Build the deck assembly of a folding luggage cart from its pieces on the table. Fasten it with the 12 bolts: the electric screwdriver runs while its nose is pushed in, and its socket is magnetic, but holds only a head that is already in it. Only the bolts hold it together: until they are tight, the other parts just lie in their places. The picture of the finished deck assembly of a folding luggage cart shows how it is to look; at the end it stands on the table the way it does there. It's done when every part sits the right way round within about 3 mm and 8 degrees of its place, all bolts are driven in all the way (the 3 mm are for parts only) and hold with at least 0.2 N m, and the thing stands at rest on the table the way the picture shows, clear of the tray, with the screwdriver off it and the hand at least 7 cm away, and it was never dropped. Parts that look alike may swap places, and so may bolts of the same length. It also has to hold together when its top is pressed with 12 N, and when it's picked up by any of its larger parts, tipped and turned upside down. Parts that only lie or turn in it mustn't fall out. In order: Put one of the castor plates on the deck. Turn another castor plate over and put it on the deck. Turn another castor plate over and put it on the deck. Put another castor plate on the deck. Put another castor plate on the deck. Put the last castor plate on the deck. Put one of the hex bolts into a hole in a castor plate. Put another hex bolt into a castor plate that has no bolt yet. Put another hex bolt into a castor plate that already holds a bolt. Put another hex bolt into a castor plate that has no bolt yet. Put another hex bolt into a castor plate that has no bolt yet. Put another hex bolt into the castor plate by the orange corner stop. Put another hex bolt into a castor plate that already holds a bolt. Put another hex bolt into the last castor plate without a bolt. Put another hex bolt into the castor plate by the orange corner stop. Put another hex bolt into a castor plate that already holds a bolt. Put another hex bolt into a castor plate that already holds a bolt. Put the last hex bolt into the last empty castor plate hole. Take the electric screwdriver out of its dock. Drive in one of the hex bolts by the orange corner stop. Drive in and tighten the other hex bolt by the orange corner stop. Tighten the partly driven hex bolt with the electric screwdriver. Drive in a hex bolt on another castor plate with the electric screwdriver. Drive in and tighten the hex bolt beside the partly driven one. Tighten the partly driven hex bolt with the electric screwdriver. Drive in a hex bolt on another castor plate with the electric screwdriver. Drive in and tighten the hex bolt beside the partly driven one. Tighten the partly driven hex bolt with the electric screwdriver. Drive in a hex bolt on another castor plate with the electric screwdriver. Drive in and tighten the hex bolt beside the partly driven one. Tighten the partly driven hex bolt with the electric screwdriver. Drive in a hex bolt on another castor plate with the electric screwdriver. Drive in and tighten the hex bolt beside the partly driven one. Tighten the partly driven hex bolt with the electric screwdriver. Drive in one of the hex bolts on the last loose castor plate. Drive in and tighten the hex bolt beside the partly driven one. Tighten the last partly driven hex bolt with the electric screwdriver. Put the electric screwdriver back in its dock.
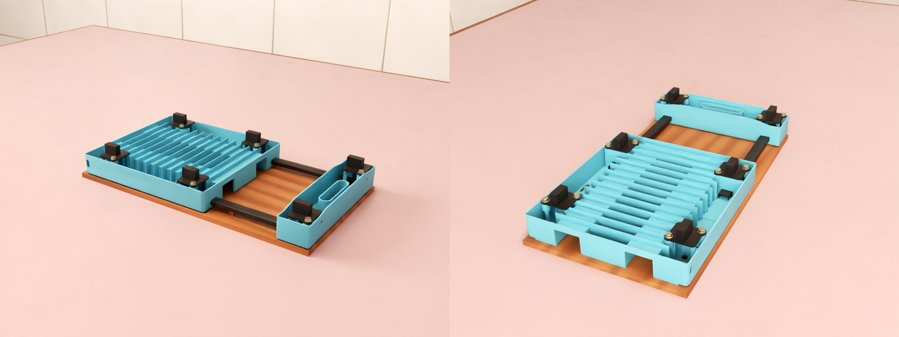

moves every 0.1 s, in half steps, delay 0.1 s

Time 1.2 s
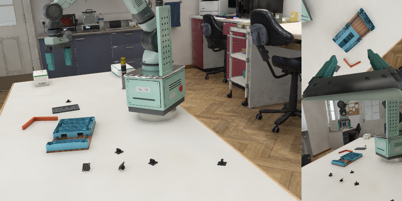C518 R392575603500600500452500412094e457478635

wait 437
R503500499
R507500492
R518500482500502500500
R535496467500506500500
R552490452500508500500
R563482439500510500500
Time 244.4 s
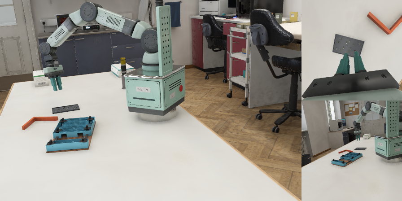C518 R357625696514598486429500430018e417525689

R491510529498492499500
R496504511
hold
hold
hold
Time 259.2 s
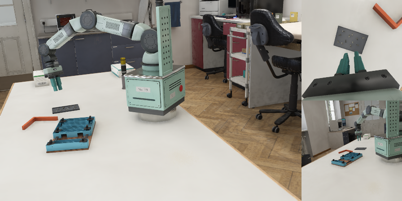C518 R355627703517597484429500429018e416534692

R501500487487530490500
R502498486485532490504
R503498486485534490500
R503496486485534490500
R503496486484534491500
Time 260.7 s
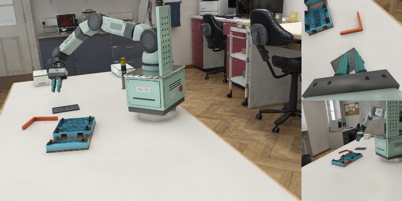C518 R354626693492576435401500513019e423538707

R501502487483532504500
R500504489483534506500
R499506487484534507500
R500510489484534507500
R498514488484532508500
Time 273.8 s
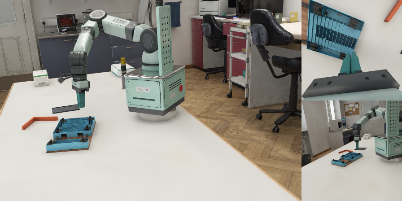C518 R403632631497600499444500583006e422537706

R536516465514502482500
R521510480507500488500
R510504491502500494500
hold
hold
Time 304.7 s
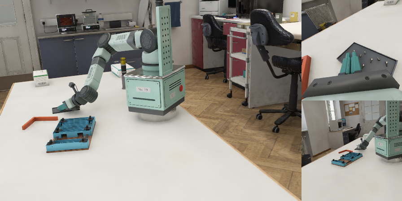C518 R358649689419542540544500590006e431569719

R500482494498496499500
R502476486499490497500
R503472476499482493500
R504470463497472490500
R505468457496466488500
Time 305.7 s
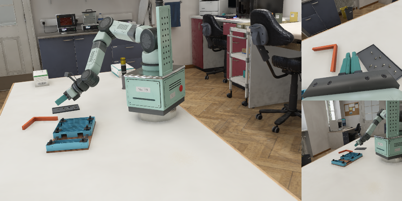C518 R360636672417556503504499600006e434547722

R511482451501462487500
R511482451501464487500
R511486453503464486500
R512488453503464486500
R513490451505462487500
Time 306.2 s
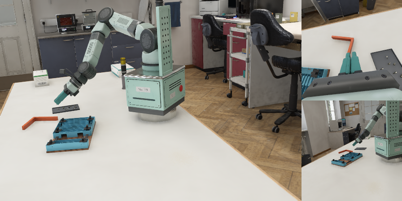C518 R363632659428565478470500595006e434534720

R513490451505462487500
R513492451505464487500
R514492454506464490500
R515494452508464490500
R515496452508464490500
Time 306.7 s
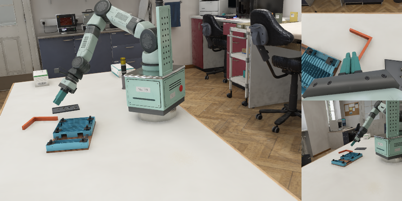C518 R367630646446574460440500580006e432524712

R517496453509464489500
R518498456510464491500
R518498456510464491500
R520498456512464492500
R520498456511464494500
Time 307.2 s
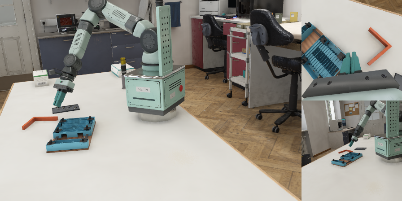C518 R371629634468582452417500556006e426517699

R518500456511464494500
R518502456511464494500
R520500456512464496500e484492448
R521500454514464497500
R522500455514464497500
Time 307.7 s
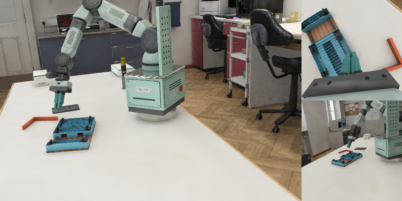C518 R376629622488588454403500525006e422514685

R522500455513464499500
R522500457513464499500
R522502457513464501500
R524500456513462501500
R525500459513464501500
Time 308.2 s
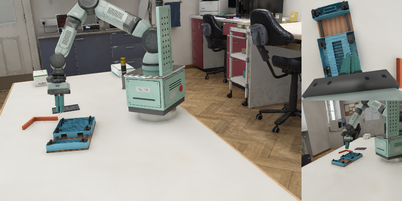C518 R382629610502593464400499492006e419512669

R525500459514464503500
R526500457514464503500
R525500460513464505500e501498451
R527502461511464504500
R527504459510464506500
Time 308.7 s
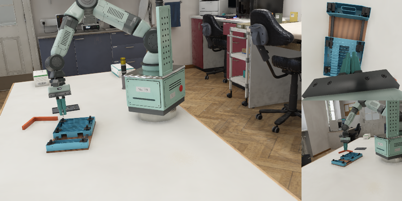C518 R389629600509597477409499459006e418510654

R527504459512464507500
R527502461512464507500
R528502462510464508500
R528504462510462508500
R530506463509462510500
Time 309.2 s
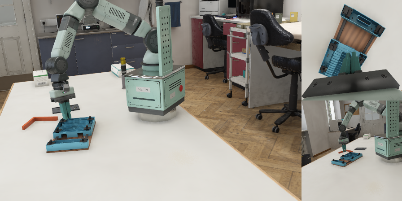C518 R396630589508599490427499431006e420510640

R530504463509464510500
R529504464506464511500
R529506464506464511500
R530506463506464511500
R531506465506466513500
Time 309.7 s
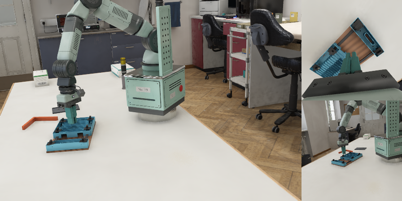C518 R404632579501600499454499411006e426508626

R533506466504464512500
R532508468504464512500
R531508467504464512500
R531508465503464514500e532496457
R532506468501464513500
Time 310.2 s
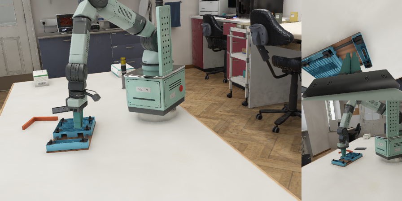C518 R412633570489599501486500401006e434507613

R528506473499468513500
R522506479499476508500
R515504484500484506500
R509502493501490503500
hold
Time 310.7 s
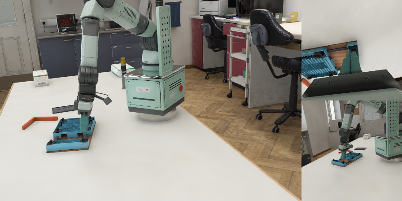C518 R418635564480598498509499400006e441506604

R500502500500500500500
hold
R500500500
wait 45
R504504500
R510510502
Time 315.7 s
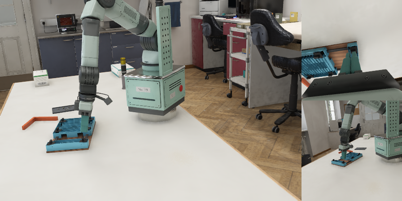C518 R418635564480598498510500400006e442506604

R516520502
R518528503
R514526502
R508522501
R502516501
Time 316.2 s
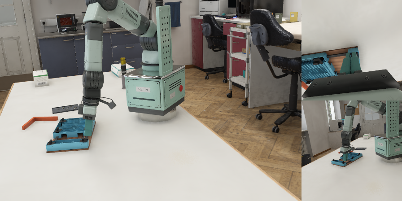C518 R422640565480598498510500400006e445509599

R500508500
R500504500
hold
R500500500
hold
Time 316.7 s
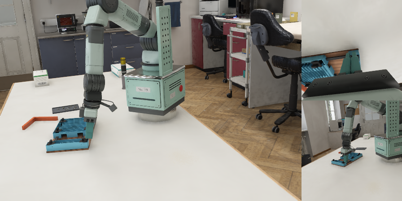C518 R422643565480598498510500400006e445510597

Re526496483
hold
hold
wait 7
R500502500
R500504500
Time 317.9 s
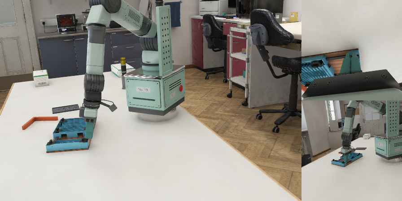C518 R422643565480598498510499400006e449510595

hold
R500502500
R500502500
R500504500
hold
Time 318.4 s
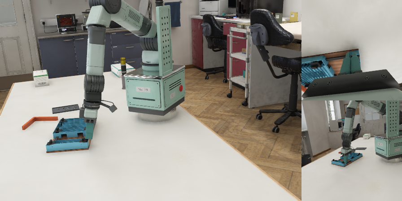C518 R422643565480598498510499400006e449510594

R500502500
R500502500
hold
R500504500
hold
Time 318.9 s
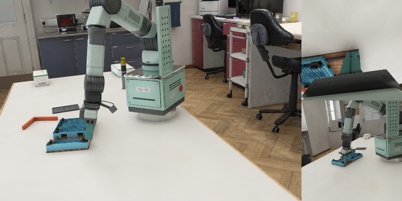C518 R422644565480598498510499400006e449511594

R500502500
hold
hold
hold
hold
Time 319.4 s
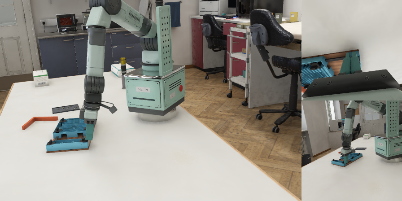C518 R422644565480598498510500400006e449511594

Re533500477
hold
R498500499
hold
hold
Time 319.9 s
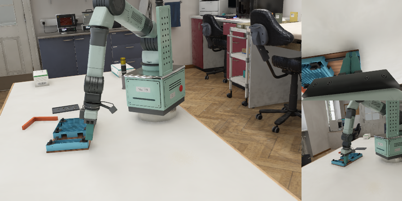C518 R422644565481598498510499400006e453511591

hold
hold
hold
hold
hold
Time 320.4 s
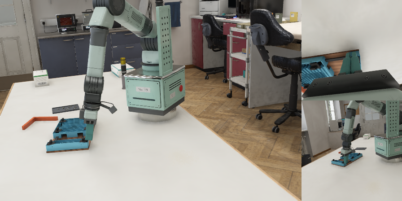C518 R422645565480598498510500400006e453511591

hold
hold
hold
hold
hold
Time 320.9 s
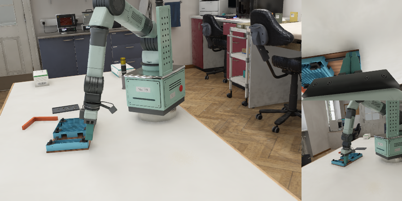C518 R422645565480598498510500400006e453511591

hold
hold
hold
hold
hold
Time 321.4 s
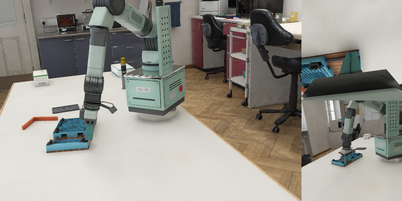C518 R422645565480598498510500400006e453511591

hold
hold
hold
hold
hold
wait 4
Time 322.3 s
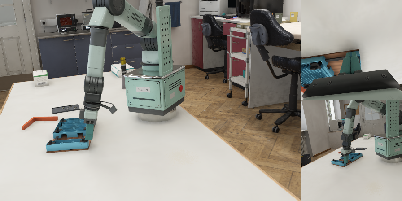C518 R422645565480598498510500400006e453511591

hold
hold
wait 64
R500500500500498500514
R500500500500498500503
hold
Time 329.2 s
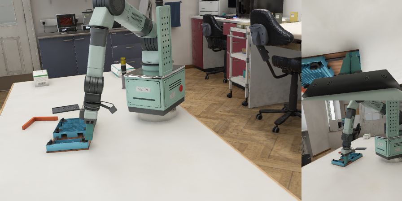C518 R422645565480598498510500401006e453511591

R500498500
R500496500
R500492500
R500488500
R493480506501500498500
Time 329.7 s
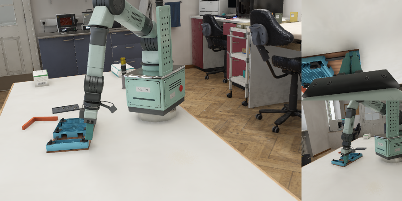C518 R422644565480598497511500401008e453511591

R483474515500496496512
R468470532502492490500
R456470549503490482500
R444468564505488478500
R442468569505486478500
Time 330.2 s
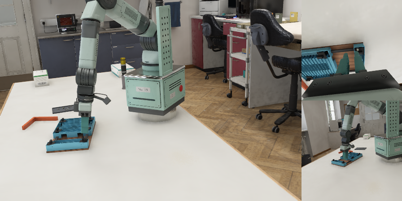C518 R416637571488599498515500401020e441506605

R445474573505486478500
R443480578505486476500
R442484584506484474500
R445486588508484475500e452532593
R450490587509484478500
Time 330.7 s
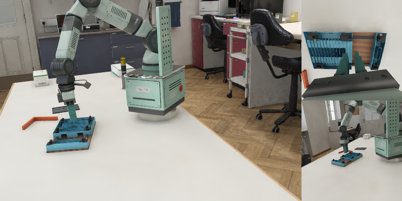C518 R401630592509600502528500404020e422509635

R451494588509484478500
R454496592510484476500
R459500591510486476500
R462502595511486479500
R464502595513484479500
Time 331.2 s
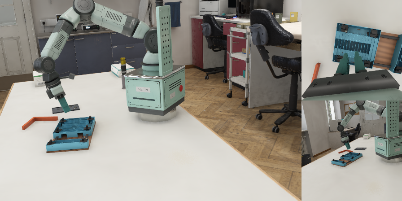C518 R389628615529595512541499409020e414518652

R467500597513484479500
R468502599513484479500
R473504599515484480500
R478504601515484478500
R483506601515484480500e487542521
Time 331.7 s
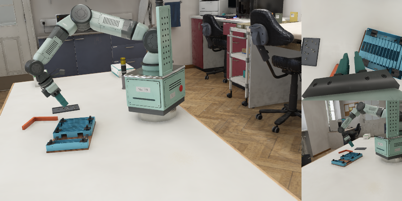C518 R380629641544586527554499416020e410528658

R484510604516484481500
R488514603516484481500
R494518599516484483500
R496524600518484483500
R497530598518484483500
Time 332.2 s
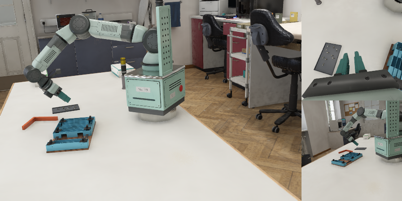C518 R377632668553572545565499424020e407540663

R500536597518486483500
R503538588516486487500
R505538573515488489500
R504534553512490492500
R502530533
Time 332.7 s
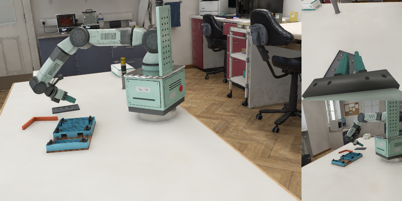C518 R378641692556556561574500433020e405554666

R500522515
R500514504500498500500
R500508500
hold
hold
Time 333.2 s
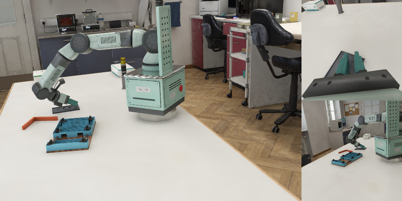C518 R378646697555553564576500435020e405559666

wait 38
R500502500500500500490
hold
R501506503503502499500
R502508505
R502508505
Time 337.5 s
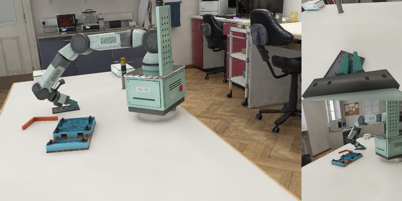C518 R378647697555553564576500435010e405560666

R500508504
R501510503
R500508500
R500506500
R500504500
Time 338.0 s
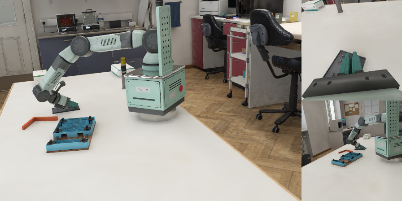C518 R379649698556553564575500434010e405563666

R500504500
hold
R500502500500500500490
hold
hold
hold
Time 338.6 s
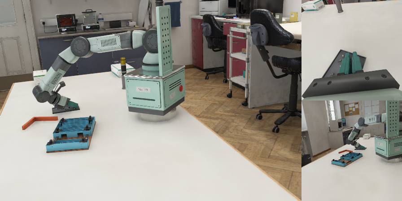C518 R378650698556552564575500434010e405564666

hold
hold
hold
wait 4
Re496496466
hold
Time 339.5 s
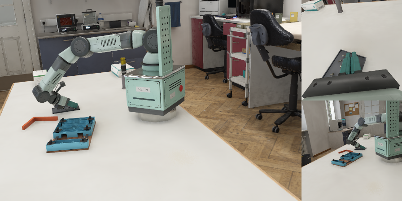C518 R379650698556552564575500434006e405564666

hold
hold
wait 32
R501500498
R501496498
R500488500
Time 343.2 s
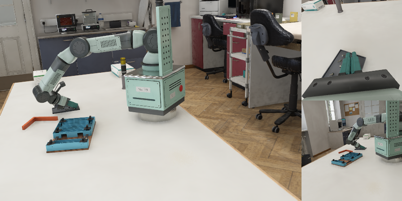C518 R379650698556552564575500434006e405563661

R502476494497502503500
R507466483493504506500
R513456468489506511500
R519446454483510515500
R523442443478512517500
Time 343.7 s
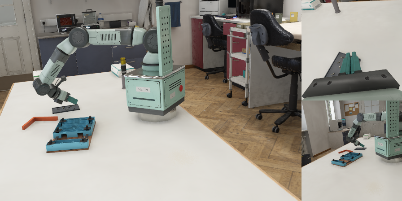C518 R380641693554559559573501432006e405551662

R527448438477512521500
R531460435476512523500
R530470432475514524500
R531478433477514525500
R533486434477514525500
